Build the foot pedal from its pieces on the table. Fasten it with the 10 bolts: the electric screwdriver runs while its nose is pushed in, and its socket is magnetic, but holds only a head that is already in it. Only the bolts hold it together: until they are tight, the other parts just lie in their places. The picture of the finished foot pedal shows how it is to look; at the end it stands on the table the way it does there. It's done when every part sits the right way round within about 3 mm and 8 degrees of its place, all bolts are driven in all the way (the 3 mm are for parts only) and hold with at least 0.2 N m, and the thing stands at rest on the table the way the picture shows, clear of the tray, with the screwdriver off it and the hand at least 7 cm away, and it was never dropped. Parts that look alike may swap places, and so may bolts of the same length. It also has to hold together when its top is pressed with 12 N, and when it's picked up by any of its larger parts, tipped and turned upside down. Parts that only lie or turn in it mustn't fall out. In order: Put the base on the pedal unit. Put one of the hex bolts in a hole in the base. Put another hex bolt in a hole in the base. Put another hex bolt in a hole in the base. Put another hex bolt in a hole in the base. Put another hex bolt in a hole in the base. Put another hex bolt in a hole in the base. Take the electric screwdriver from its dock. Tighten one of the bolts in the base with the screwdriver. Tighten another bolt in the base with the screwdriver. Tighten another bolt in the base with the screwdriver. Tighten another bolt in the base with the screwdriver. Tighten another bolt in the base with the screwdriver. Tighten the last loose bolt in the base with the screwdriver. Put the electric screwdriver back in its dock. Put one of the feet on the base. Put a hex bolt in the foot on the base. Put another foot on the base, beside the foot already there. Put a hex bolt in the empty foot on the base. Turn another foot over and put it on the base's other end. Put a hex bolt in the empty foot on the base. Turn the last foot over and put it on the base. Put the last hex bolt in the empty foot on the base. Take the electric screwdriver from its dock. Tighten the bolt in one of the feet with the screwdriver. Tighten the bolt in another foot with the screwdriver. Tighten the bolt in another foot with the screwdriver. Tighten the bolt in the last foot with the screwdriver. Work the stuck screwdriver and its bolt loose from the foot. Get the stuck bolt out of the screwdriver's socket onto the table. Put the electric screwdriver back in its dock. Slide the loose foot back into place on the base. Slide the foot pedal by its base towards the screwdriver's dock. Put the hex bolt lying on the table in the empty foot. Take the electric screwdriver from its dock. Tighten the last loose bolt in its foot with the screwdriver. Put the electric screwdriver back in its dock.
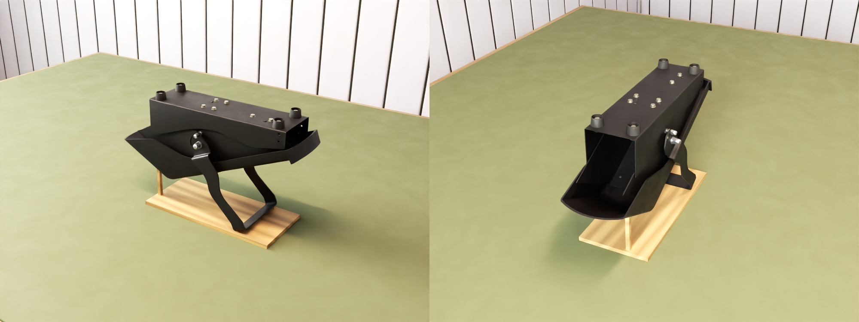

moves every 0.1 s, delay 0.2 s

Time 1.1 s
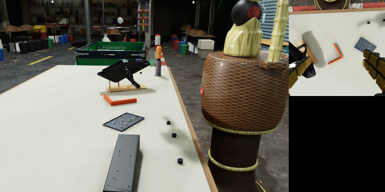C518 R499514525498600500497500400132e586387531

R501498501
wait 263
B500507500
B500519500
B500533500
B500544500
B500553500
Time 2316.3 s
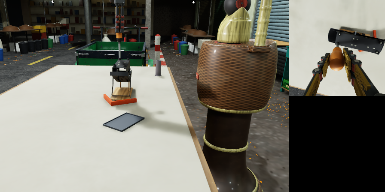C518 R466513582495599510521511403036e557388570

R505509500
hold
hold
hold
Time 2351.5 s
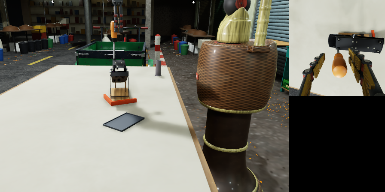C518 R464512581497600509521510403066e556388570

hold
hold
hold
hold
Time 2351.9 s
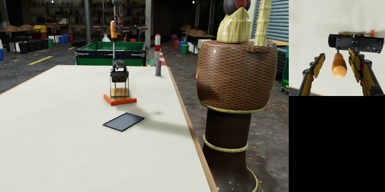C518 R464512581497600509521510403066e556388570

hold
hold
hold
hold
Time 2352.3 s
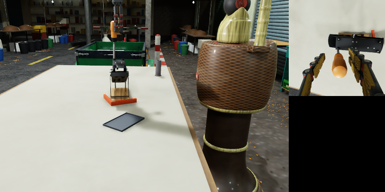C518 R464512581497600509521510403066e556388570

hold
hold
hold
hold
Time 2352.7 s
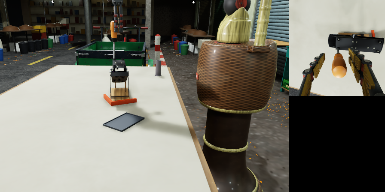C518 R464512581497600509521510403066e556388570

hold
hold
hold
hold
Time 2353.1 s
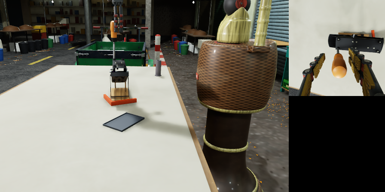C518 R464512581497600509521510403066e556388570

hold
hold
hold
hold
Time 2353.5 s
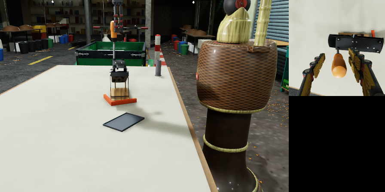C518 R464512581497600509521510403066e556388570

hold
hold
hold
hold
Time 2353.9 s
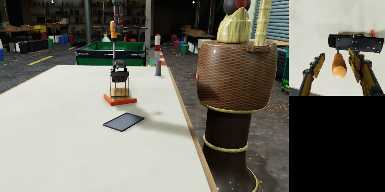C518 R464512581497600509521510403066e556388570

R499499500500500500490
R496499499
R494499497500499501500
R493499497
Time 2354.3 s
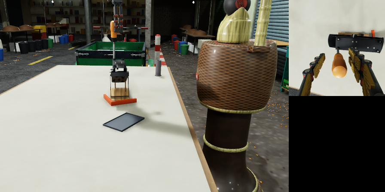C518 R464512580497600509521510403066e556388570

R493499497500498501500
R493498497
R495498498
hold
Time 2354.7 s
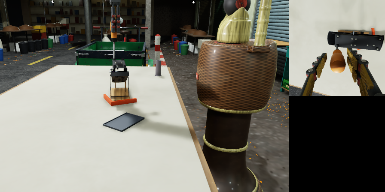C518 R461512579496599510523510403056e554390569

hold
R502498501500499501500
hold
hold
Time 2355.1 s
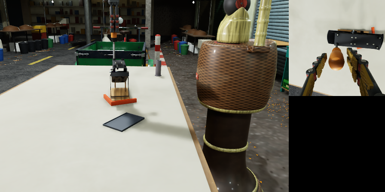C518 R459512578496599510523510403056e553390569

hold
hold
hold
hold
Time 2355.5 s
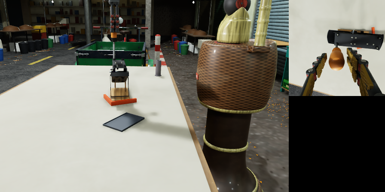C518 R459512578495599510524511403056e553390569

hold
hold
hold
hold
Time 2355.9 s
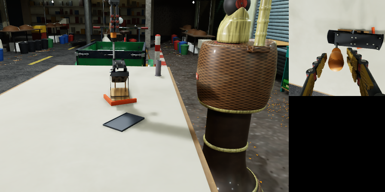C518 R459512578495599510524511403056e553390569

hold
hold
hold
hold
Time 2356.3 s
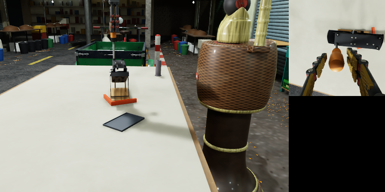C518 R459512578495599510524511403056e553390569

hold
hold
hold
hold
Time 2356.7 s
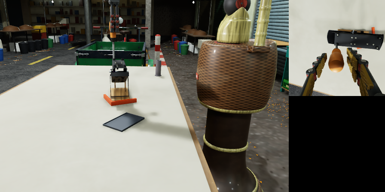C518 R459512578495599510524511403056e553390569

hold
hold
hold
hold
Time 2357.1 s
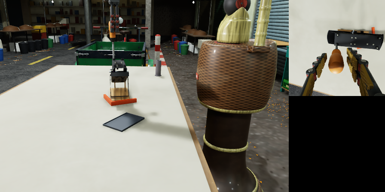C518 R459512578495599510524511403056e553390569

hold
hold
hold
hold
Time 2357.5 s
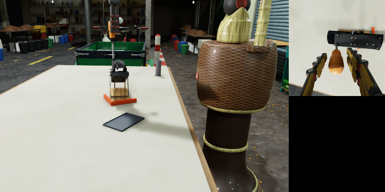C518 R459512578495599510524511403056e553390569

hold
hold
hold
R500498501500500500494
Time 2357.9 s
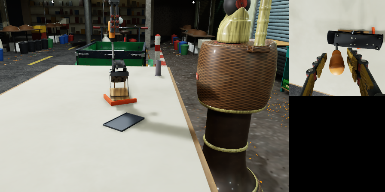C518 R459512578495599510524511403056e553390569

R496498502
R494498502500500500464
R496499502
hold
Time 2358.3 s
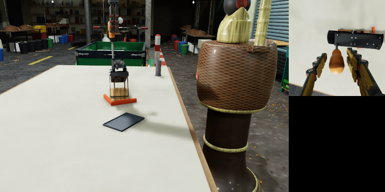C518 R458512578495599510524511403056e553390569

hold
hold
hold
hold
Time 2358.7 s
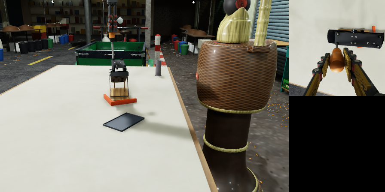C518 R457512578495599510524511403037e552391569

hold
hold
hold
R501498501
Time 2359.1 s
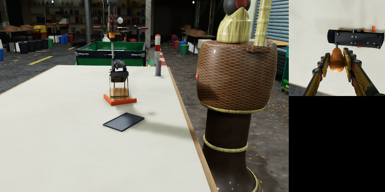C518 R457512578495599510524510403036e552391569

R501500500501500500500
R501502499
R501504500
R501505500
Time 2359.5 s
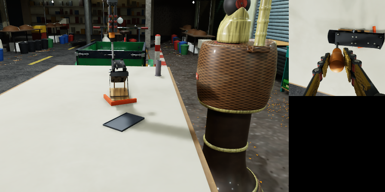C518 R457512578496599511524512404036e552391568

R500507501
R500508501
R502509502500501501500
R502510501
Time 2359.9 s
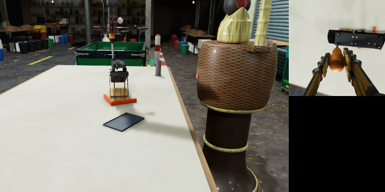C518 R457513578496599510525511404036e551392568

R503511500
R503512500
hold
hold
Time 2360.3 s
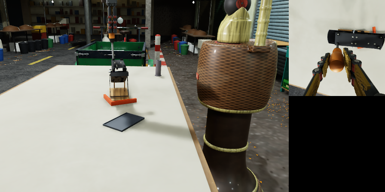C518 R457513579497599510525510404036e549393569

hold
hold
hold
hold
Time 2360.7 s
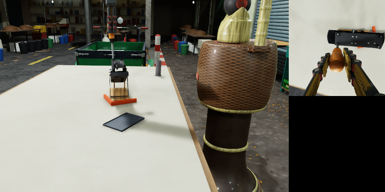C518 R456513579497600509523510403036e549393569

hold
hold
R504513499
R504514499501500502500
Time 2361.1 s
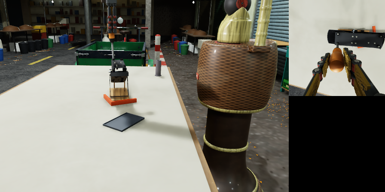C518 R457513579497600509523510403036e549393569

R505516498
R505517498
R505518498
R505519498
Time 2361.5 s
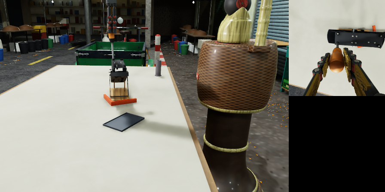C518 R456514579496599509523510403036e549393569

hold
R506519499
R506518499
hold
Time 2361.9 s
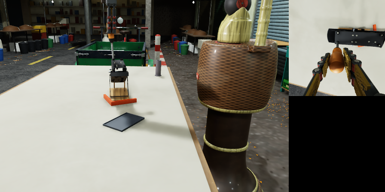C518 R456514579495599510523511403036e549393569

R506518499
hold
R506517498
hold
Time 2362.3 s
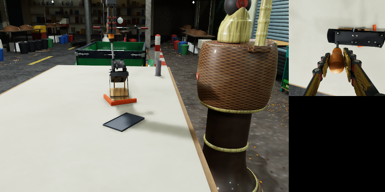C518 R456514579496599509523510403036e549393569

R506518497
R506519496502499501500
R506520495
R506521495503500501500
